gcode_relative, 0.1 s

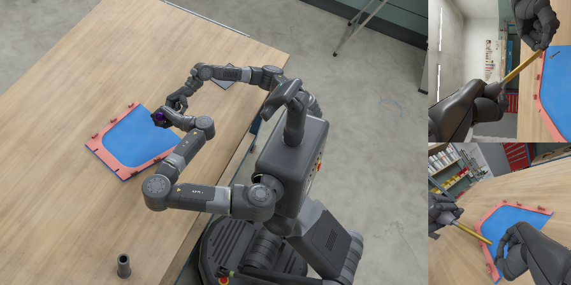R 516 -79 104, -41 76 -50, 91 35 -23, 0, tips 19 44 104, 20 52 105, 7 45 62, -10 43 56, -22 42 51. L 550 60 194, 65 52 -55, -74 57 -35, 0, tips 35 -63 103, 19 -36 70, 5 -35 71, -9 -30 66, -21 -29 65. Base. Camera 1 1030 1631, 17 -57 -80, -89 -44 12

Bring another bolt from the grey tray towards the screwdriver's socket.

T1 G91 G1 X0.1 Y0.3 Z0.4
T1 M100 (thumb) 0.1 0.9 0.8
T1 M100 (index) 0.3 -2.3 -0.7
T2 M100 (index) 1.2 0.0 0.0
